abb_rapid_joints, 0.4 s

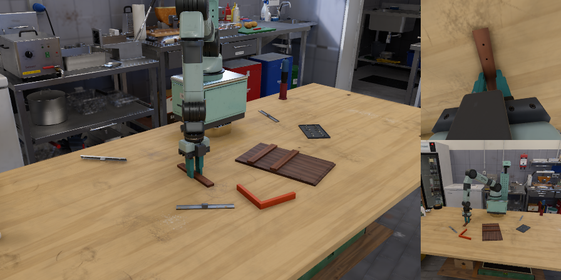R joints 47 56 2 115 -11 9 -30, 289 -322 14, 0 0 -100, -8 -100 0, 25. Camera 1220 -1065 647, -69 60 -40, 66 75 0
MoveAbsJ [47.1,56.4,2.1,114.9,-11.3,8.8,-29.9], vmax, fine, tool0;
g_MoveTo 25.1;

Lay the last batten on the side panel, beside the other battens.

MoveAbsJ [47.3,53.9,2.5,116.2,-11.5,10.0,-30.2], vmax, fine, tool0;
g_MoveTo 0.0;
